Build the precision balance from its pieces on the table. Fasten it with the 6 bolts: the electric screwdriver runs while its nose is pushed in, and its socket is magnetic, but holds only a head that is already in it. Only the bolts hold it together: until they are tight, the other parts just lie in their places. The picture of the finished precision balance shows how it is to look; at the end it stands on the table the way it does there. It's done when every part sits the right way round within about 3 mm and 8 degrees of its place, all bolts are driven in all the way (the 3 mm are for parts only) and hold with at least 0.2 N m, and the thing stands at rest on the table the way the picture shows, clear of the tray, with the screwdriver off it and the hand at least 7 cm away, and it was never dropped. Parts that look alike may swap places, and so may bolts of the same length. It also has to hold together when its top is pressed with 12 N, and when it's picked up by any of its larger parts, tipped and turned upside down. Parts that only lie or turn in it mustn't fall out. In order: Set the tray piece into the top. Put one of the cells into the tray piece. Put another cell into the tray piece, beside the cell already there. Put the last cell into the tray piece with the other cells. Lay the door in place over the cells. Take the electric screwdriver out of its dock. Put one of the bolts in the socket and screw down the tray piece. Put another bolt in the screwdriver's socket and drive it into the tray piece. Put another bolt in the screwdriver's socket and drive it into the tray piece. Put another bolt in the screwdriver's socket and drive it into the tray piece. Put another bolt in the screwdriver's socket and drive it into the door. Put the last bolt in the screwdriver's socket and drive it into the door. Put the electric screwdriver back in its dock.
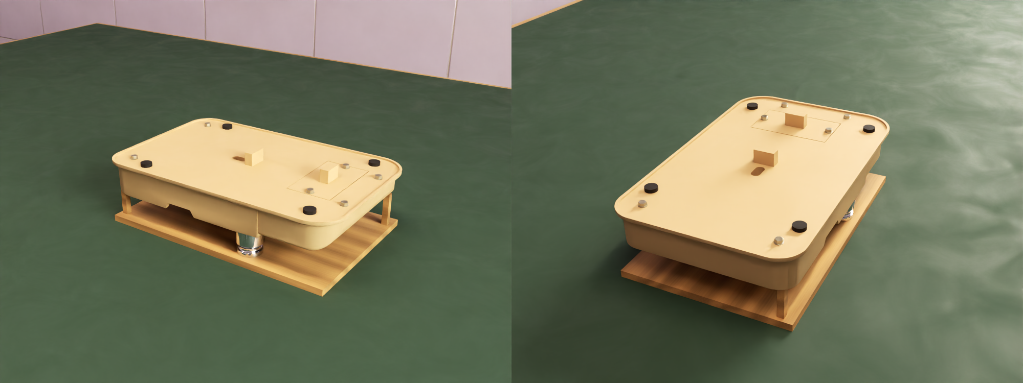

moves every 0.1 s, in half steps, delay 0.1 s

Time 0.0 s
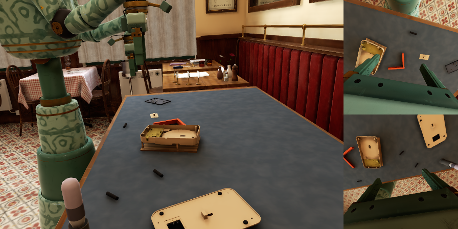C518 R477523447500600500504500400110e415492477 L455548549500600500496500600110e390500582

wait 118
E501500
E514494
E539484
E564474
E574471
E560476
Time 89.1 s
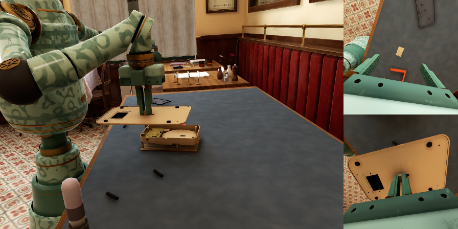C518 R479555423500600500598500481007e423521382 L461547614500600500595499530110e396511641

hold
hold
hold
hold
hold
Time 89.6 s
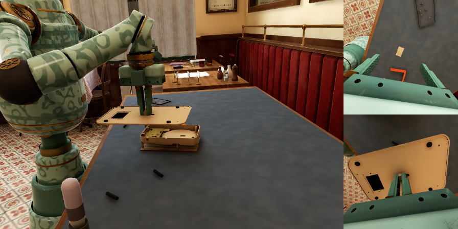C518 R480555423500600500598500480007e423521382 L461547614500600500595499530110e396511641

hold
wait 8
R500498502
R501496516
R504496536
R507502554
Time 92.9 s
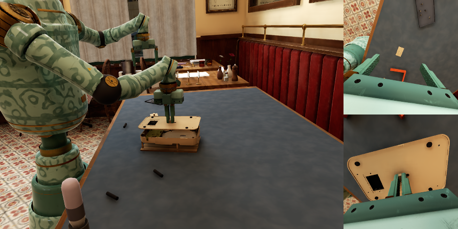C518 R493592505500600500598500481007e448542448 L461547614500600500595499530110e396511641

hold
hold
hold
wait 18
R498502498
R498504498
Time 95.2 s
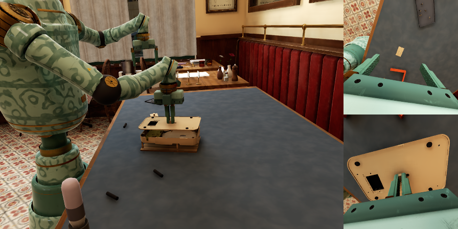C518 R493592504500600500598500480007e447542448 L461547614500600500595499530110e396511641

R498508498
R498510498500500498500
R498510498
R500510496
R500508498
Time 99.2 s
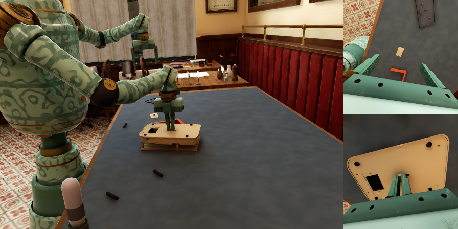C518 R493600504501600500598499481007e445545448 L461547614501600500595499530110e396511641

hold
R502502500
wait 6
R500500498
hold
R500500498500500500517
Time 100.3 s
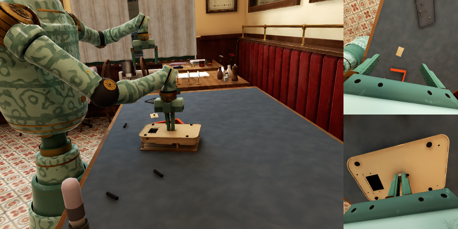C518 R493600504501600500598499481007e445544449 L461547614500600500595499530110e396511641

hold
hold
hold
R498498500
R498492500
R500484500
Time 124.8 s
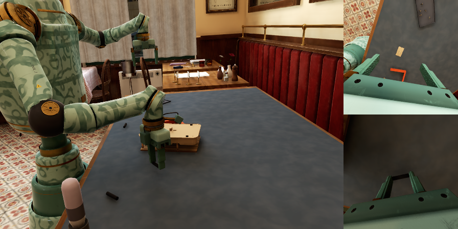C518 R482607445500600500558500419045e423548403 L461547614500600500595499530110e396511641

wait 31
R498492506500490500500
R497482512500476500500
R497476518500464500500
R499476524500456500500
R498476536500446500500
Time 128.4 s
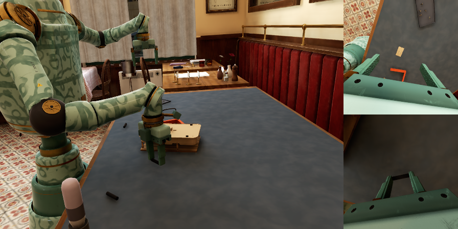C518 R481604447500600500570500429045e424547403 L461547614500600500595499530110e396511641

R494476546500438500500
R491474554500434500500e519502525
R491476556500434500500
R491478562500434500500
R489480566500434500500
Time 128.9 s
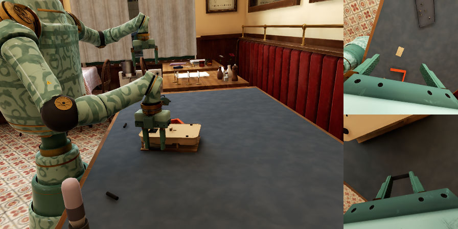C518 R480598458500600500596500473045e429547408 L461547614500600500595499530110e396511641

R487480569502434500500
R487482571502434500500e524508547
R487486573500434500500
R486488575500434500500
R486488575500434500500
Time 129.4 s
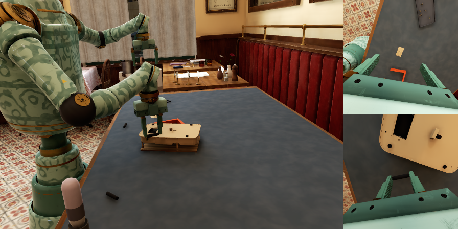C518 R476593479500600500591500541045e436548419 L461547614500600501595499530110e396511641

R487490573500434500500
R487494567502436498500e509506557
R489500562502438498500
R490506552500442500500
R492510542500450500500
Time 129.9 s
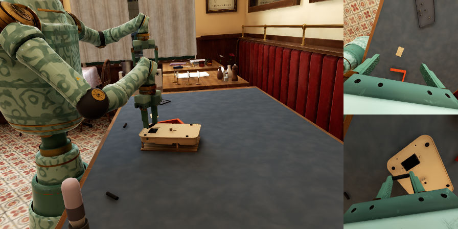C518 R473591498500600500550500586045e441548434 L461547614500600501595499530110e396511641

R492512534502462500500
R493512528502474500500
R495506518500484498500
hold
hold
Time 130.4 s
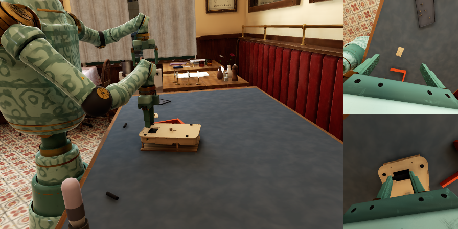C518 R471594507500600500520500598045e441549442 L461547614500600500595499530110e396511641

R500500500
R500500500
hold
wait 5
R500502500
R500504500
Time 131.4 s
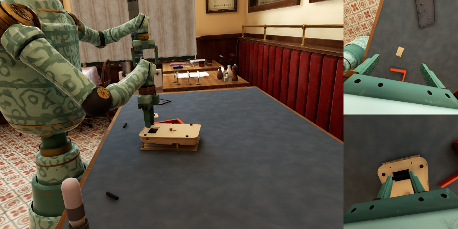C518 R471594507500600500520500598045e441549442 L461547614500600500595499530110e396511641

R498506500
R498508500
R498508500
R498508500
R498510500
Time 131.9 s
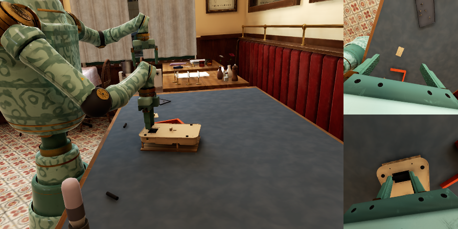C518 R471596507500600500520500598045e440550442 L461547614500600500595499530110e396511641

R498510500
R498510500
R500510500
R500510500
R500506502
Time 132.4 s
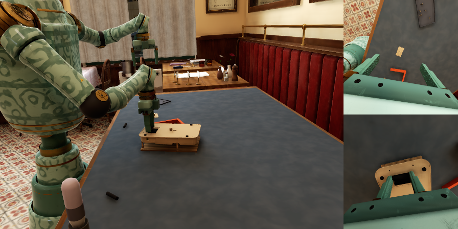C518 R471599507500600500520500598045e439551442 L461547614501600500595499530110e396511641

R500504500
R498504498e494506502
R498504498
R498504500
R498500500
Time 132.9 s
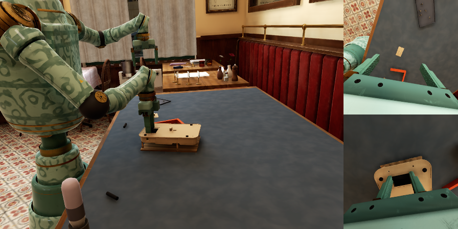C518 R471600507500600500520500598045e438552443 L461547614500600500595499530110e396511641

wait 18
R500498500
hold
R500498498500500500514
R500498498500500500504
hold
hold
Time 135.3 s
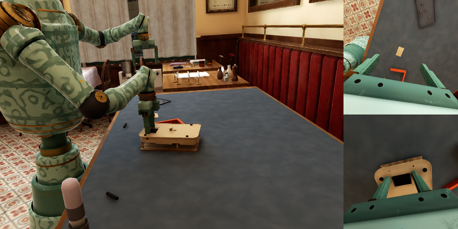C518 R471600507500600500520500598057e438552443 L461547614501600500595499530110e396511641

hold
R498496500
R498490500
R498480500
R500472502
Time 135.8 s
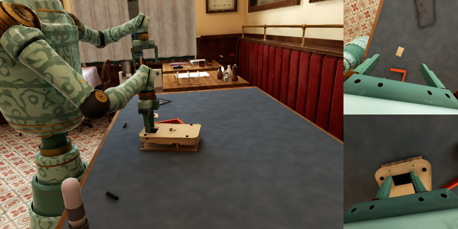C518 R471598507500600500520500598049e438551443 L461547614500600500595499530110e396511641

R500472502
R500474500
R500484498
hold
R500498500
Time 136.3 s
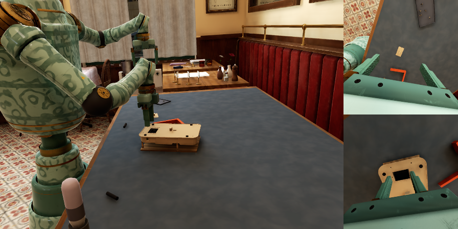C518 R471593507500600500520500598049e441549442 L461547614500600500595499530110e396511641

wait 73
R500498498500502500500
R498494490500514500500
R497488476500528500500
R494484462500540500500
R490482449500550500503
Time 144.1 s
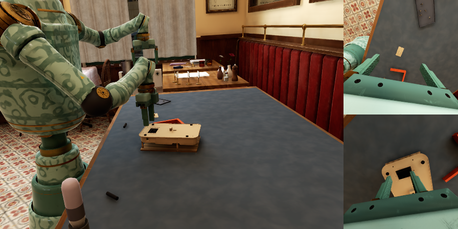C518 R471591504500600500534500594049e441549440 L461547614501600500595499530110e396511641

R489484433500560502500
R488486419500566502500e486492423
R486492405500568500500
R483500399500566500504
R481506393500566502500
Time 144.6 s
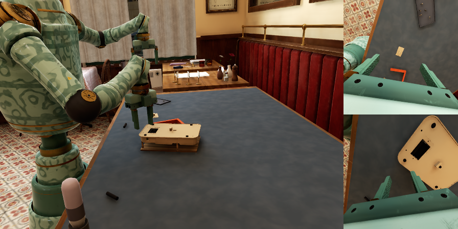C518 R468587483501600501580499560056e438546421 L461547614500600500595499530110e396511641

R483508391500564502500e446484411
R485510391500564502500
R487510395500564502503
R489510395498564502500
R487510395498564500500e439466431
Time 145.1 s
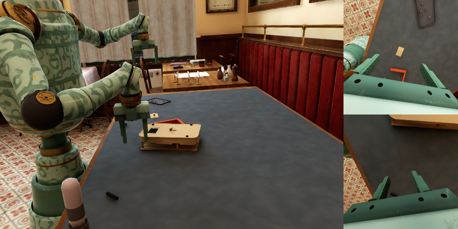C518 R464590454500600501600500503059e424541396 L461547614501600500595499530110e396511641

R487514397500564500500
R486518405500564500500
R488522417498556500500
R487526431500546500500
R488524447500534500500
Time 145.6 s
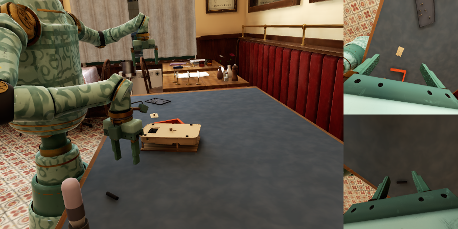C518 R461595429500600500586500449059e409531381 L461547613501600500595499530110e396511641

R492520462500522500500
R497512480500510500500
hold
hold
R498498500
hold
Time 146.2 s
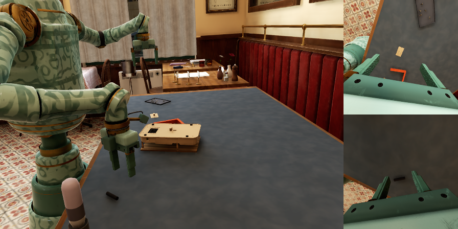C518 R459598422501600501577500437059e404527377 L461547614500600500595499530110e396511641

hold
hold
R500500500
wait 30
R496502498
R488510493
R481520487
R473528483500502502500
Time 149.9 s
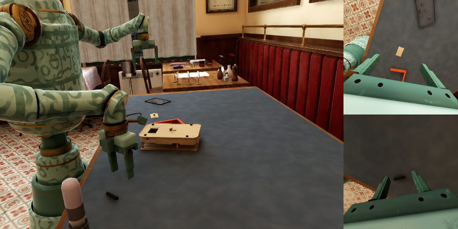C518 R458600421500600501578500437059e403527377 L461547614500600500595499530110e396511641

R469534483
R471538483
R477536485
R484532491
R490526498
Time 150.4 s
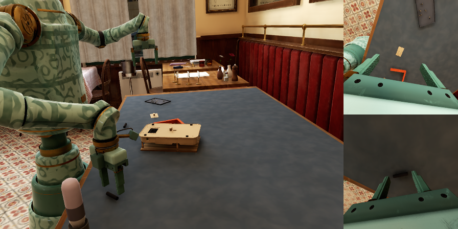C518 R451609417500600501577501436059e399526375 L461547614501600500595499530110e396511641

R496520498
R500512498
R500506500
hold
hold
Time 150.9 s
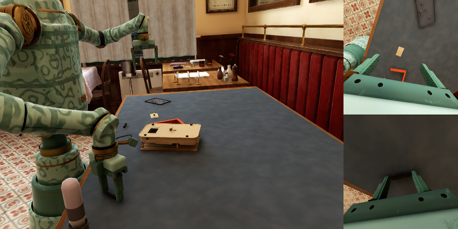C518 R450614417500600501577501436059e398528376 L461547613501600500595499530110e396511641

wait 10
R500500500498500500460
R500500500498500500460
R500498500500500500460
R500500498500500500490
R500500500500500500490
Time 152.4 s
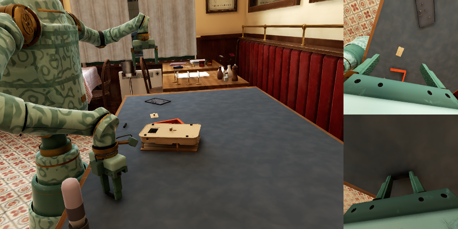C518 R450614417500600500577500436045e398528377 L461547614501600500595499530110e396511641

R500496500500500500490
R498490500
R498482498
R500476498
R500472500
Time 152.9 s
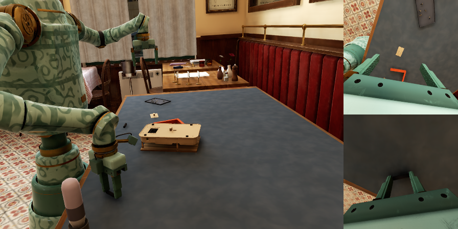C518 R450612417500600500577500436045e398527376 L461547614500600500595499530110e396511641

R500474500
R500482500
hold
hold
hold
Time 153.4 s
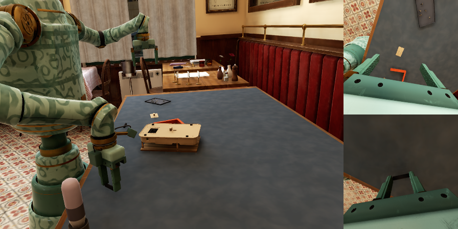C518 R450607416500600500577500436045e398523374 L461547614500600500595499530110e396511641

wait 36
R500498502500502500500
R505488516500510500500e500512506
R512478535500518500500
R516472553500526500500
R521472567500532500500
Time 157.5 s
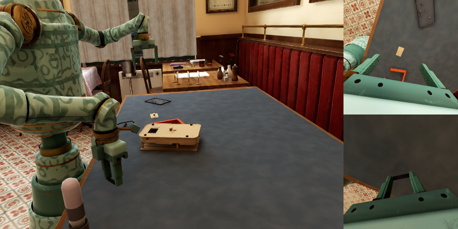C518 R452603421500600500571500429045e399526376 L461547613501600501595499530110e396511641

R526472583500534500500
R530472595500536500500
R529474601500534500500
R527476605500532500500
R527478603500530500500
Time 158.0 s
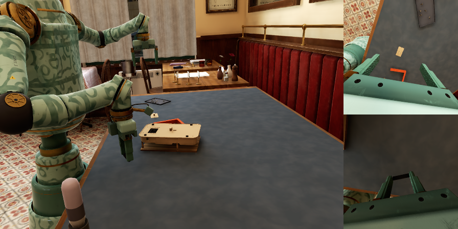C518 R459596445500600500545500411045e412539388 L461547614500600501595499530110e396511641

R529480601500530500500e564534577
R529480599502530498500
R527480599502530498500
R527482599500530500500
R529486601500532500500
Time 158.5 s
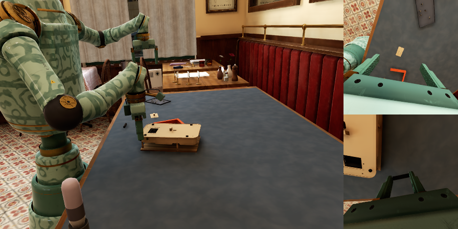C518 R467591473500600500518500402045e430547409 L461547614500600501595499530110e396511641

R529492601502534498500e544506592
R526498595502532498500
R524504583502528500500
R527508573502526500500
R521512557502520498500
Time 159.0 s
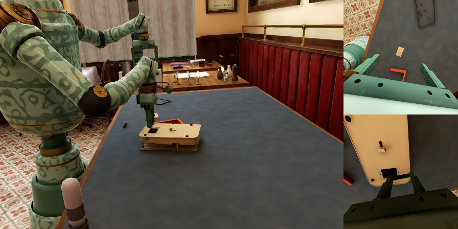C518 R475590498499600499489499401045e442547433 L461547614501600501595499530110e396511641

R514514541502514498500
R507508520
hold
hold
R498502498
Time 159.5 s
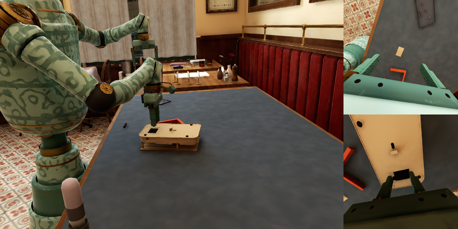C518 R478592506500600500481500402045e444546443 L461547614501600500595499530110e396511641

hold
hold
R500498500498500500500
hold
hold
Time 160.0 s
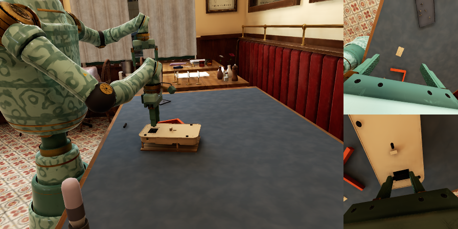C518 R478593506500600500481500402045e444546443 L461547614500600500595499530110e396511641

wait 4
R498502498
R498506498
R500510500
R500510500
R498510498
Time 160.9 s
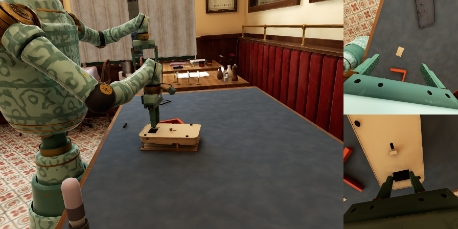C518 R478594506500600499481499402045e443547443 L461547614501600500595499530110e396511641

R498510498500502500500e490510502
R498510498
R500510498
R500510496
R500510498
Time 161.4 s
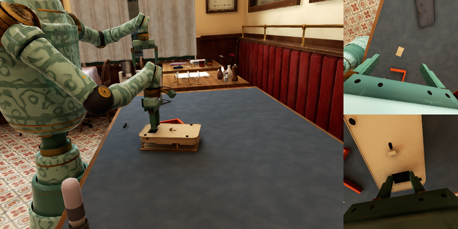C518 R477597505500600499480499402045e441549443 L461547614501600500595499530110e396511641

R500512498
R500510500
R500508500
R500500500
hold
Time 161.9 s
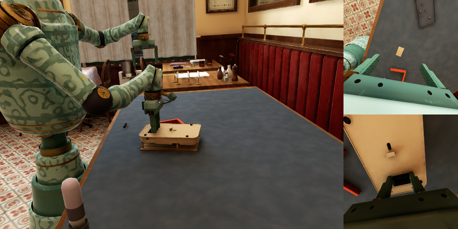C518 R477599505500600499480499402045e441549443 L461547614501600500595499530110e396511641

hold
hold
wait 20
R498500502
hold
hold
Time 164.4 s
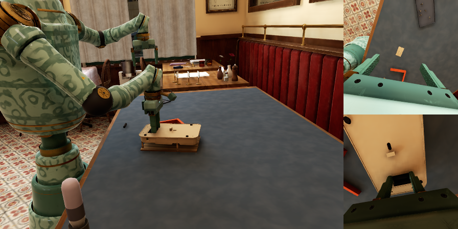C518 R477599505500600499480499402045e441549443 L461547614501600500595499530110e396511641

R500502502
hold
hold
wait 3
Re504496494
hold
